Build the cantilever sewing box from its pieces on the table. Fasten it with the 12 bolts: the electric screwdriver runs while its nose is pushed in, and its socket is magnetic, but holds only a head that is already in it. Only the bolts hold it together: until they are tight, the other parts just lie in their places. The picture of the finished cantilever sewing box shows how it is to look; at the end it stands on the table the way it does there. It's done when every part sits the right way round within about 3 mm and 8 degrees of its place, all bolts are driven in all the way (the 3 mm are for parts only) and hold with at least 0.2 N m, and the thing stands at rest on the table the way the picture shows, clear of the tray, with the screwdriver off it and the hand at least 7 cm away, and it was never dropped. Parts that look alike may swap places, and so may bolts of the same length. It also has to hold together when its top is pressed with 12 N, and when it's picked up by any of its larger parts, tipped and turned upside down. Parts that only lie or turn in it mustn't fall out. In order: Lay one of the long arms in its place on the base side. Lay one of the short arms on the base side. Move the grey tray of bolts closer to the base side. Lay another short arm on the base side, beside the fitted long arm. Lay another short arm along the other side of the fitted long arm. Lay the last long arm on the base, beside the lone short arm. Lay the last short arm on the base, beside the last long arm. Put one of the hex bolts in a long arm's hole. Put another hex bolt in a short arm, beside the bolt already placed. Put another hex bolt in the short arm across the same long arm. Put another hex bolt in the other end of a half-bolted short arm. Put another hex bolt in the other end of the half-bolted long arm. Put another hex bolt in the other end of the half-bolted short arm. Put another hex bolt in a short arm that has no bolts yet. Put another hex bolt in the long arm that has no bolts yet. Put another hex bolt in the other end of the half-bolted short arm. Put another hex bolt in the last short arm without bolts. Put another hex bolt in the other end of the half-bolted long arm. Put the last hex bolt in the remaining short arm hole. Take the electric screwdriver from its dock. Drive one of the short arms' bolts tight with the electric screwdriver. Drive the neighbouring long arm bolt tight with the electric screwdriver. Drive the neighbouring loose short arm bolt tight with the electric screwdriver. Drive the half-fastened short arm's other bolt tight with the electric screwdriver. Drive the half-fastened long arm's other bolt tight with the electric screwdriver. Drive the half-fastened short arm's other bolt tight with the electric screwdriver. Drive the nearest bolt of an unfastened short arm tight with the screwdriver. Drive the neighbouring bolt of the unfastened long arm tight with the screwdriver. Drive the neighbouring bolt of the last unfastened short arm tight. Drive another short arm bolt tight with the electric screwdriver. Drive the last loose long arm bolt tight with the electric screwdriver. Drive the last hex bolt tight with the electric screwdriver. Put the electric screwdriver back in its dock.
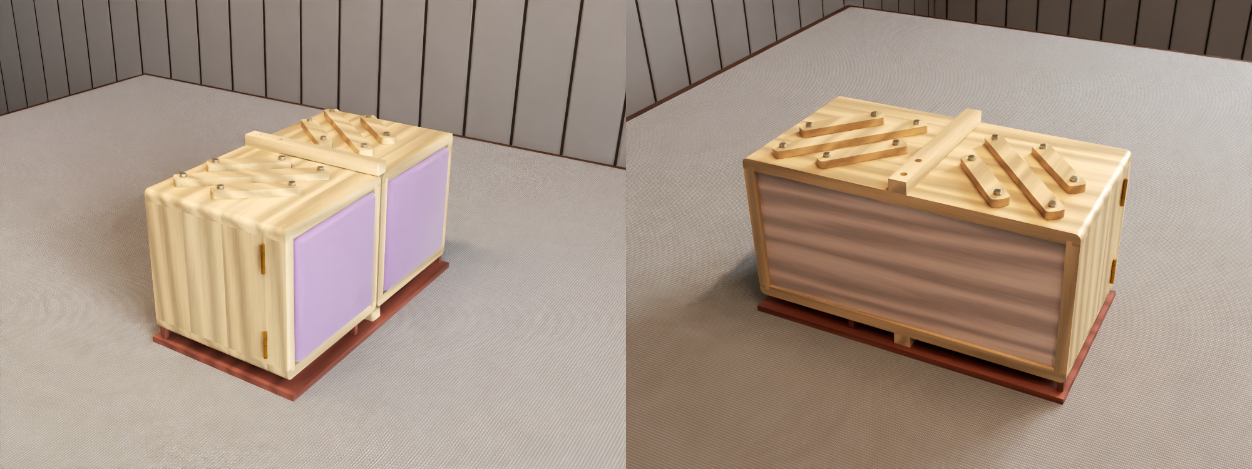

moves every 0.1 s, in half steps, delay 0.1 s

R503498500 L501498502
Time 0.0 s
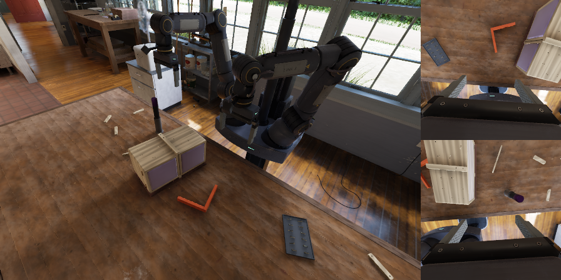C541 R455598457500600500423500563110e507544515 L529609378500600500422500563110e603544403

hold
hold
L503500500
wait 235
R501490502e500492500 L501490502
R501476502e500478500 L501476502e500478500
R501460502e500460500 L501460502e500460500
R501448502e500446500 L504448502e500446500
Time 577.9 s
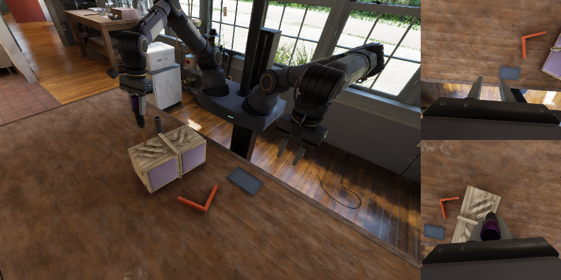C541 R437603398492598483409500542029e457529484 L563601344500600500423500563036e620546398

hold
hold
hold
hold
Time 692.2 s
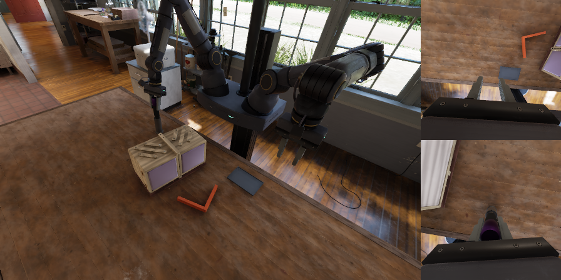C541 R430644471492598482409500542030e457518512 L563601344500600500423500563036e620546398

hold
hold
hold
R500498503
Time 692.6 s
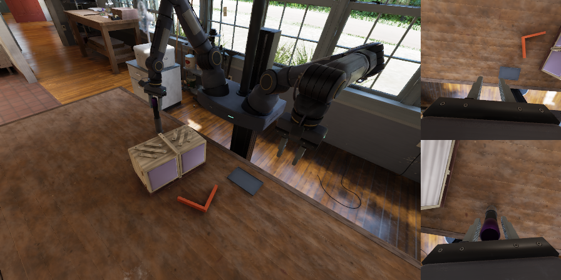C541 R430644471492598483409500542053e457518512 L563601344500600500423500563036e620546398

R500496503
R501482501
R503464503
R505440512
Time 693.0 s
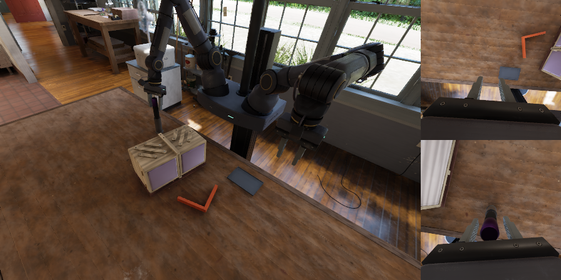C541 R430641471492598483409500542056e460516514 L563601344500600500423500563036e620546398

R509420522
R516416536
R521424545
R521442542
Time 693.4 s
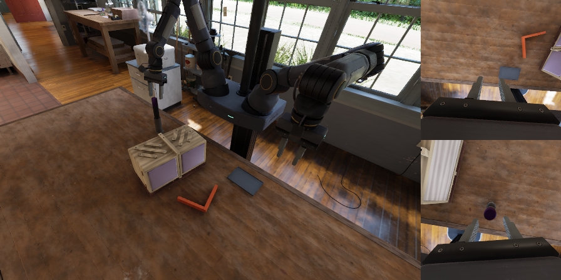C541 R433624478492598483409500542056e472511531 L563601344500600500423500563036e620546398

R515462529
R506480516
hold
hold
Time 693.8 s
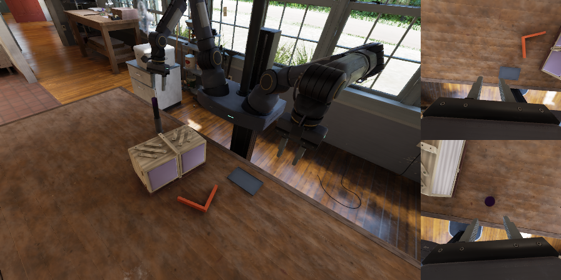C541 R435619481492598483409500542056e477510537 L563601344500600500423500563036e620546398

hold
hold
hold
hold
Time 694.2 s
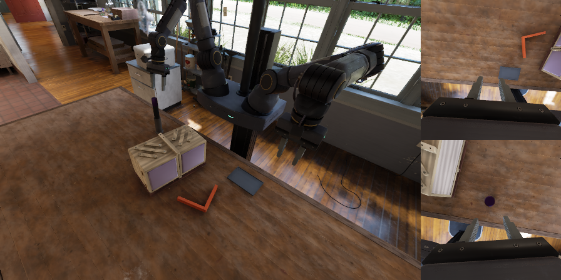C541 R435619481492598484409500542056e477510537 L563601344500600500423500563036e620546398

hold
hold
hold
hold
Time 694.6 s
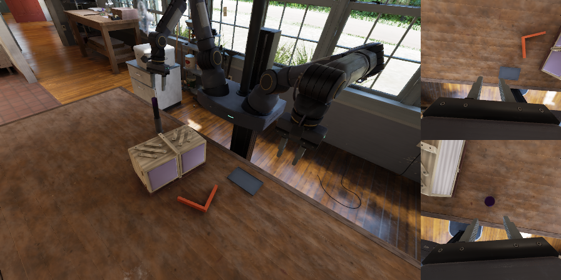C541 R435619481492598484409500542056e477510537 L563601344500600500423500563036e620546398

done
